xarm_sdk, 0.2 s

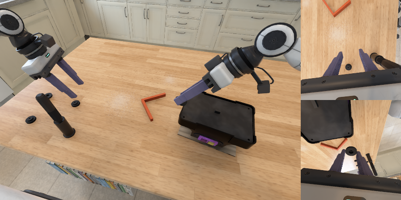R 490 5 204, 0 60 -80, -90 34 26, 39. L 475 408 163, 16 -28 -95, -98 -17 -12, 58. Base. Head 15 47. Camera 147 20 544, 66 18 -73, 26 -97 0
right.set_servo_cartesian([490.2, 4.6, 203.8, 162.1, 32.5, -120.7])
right.set_gripper_position(261)
left.set_servo_cartesian([474.8, 407.9, 163.5, -173.1, -17.7, -82.5])
left.set_gripper_position(385)
base.move(0.0, 0.0, 0.0)
head.move(15.0, 47.0)

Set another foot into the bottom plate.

right.set_servo_cartesian([482.2, -6.7, 187.3, 173.8, 28.0, -110.5])
right.set_gripper_position(195)
left.set_servo_cartesian([461.4, 458.0, 145.7, -176.3, -7.4, -78.1])
base.move(0.0, -0.1, 0.0)
